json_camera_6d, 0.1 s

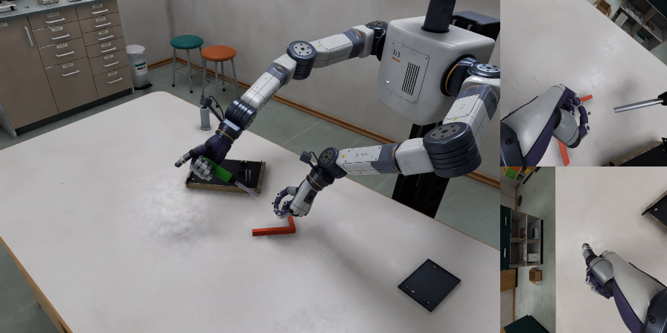R -153 28 1029, -27 74 -61, -59 37 71, 0, tips 54 100 78, 23 34 62, 5 29 64, -11 31 69, -28 42 75. L 74 118 1155, -73 20 66, 12 -91 41, 0, tips 18 -39 106, 20 -52 108, 6 -45 63, -10 -43 56, -22 -42 51. Base. Camera 856, 0 -81 -59
{"right": {"position": [-0.153, 0.028, 1.029], "rotation": [-0.756, -0.560, -0.339, -0.595, 0.371, 0.713], "gripper": 0.000, "thumb": [0.054, 0.100, 0.078], "index": [0.023, 0.034, 0.062], "middle": [0.005, 0.029, 0.064], "ring": [-0.011, 0.031, 0.069], "little": [-0.028, 0.042, 0.075]}, "left": {"position": [0.074, 0.118, 1.155], "rotation": [-0.676, -0.374, -0.635, 0.120, -0.906, 0.406], "gripper": 0.000, "thumb": [0.018, -0.039, 0.106], "index": [0.020, -0.052, 0.108], "middle": [0.006, -0.045, 0.063], "ring": [-0.010, -0.043, 0.056], "little": [-0.022, -0.042, 0.051]}, "base": [0.000, 0.000, 0.000]}

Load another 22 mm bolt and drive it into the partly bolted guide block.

{"right": {"position": [-0.148, 0.035, 1.032], "rotation": [-0.761, -0.553, -0.339, -0.589, 0.369, 0.719], "gripper": 0.000, "thumb": [0.054, 0.100, 0.078], "index": [0.022, 0.035, 0.061], "middle": [0.005, 0.032, 0.059], "ring": [-0.011, 0.033, 0.066], "little": [-0.028, 0.042, 0.074]}, "left": {"position": [0.058, 0.115, 1.160], "rotation": [-0.687, -0.409, -0.601, 0.177, -0.896, 0.407], "gripper": 0.000, "thumb": [0.019, -0.043, 0.105], "index": [0.020, -0.047, 0.105], "middle": [0.006, -0.045, 0.063], "ring": [-0.010, -0.044, 0.056], "little": [-0.021, -0.042, 0.051]}, "base": [0.000, 0.000, 0.000]}
